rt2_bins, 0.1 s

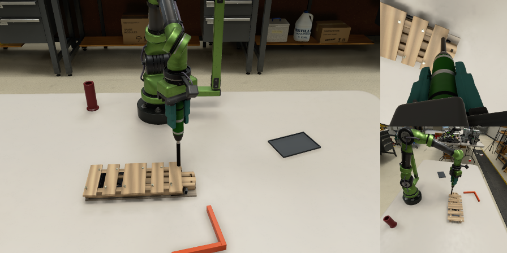R 370 75 203, 0 0 -100, -56 83 0, 31. Camera 1177 86 723, -83 2 -56, 3 100 0

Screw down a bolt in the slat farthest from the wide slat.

0 128 129 126 128 128 128 254
